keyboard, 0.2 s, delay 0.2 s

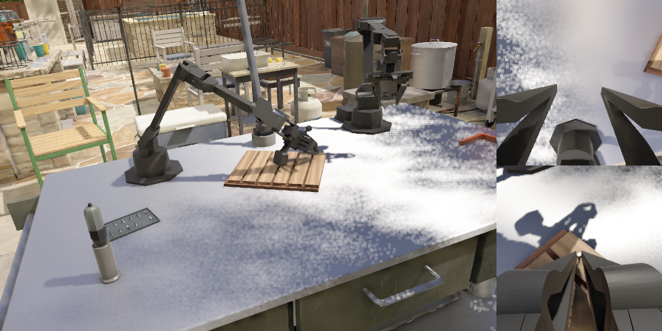R 199 531 1251, 64 69 35, 49 -2 -87, 6. L 465 383 1309, -1 100 -9, -100 0 7, 54. Camera 574, -3 41 91, 100 8 0

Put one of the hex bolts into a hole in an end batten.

R> d1 f1 s1 x5
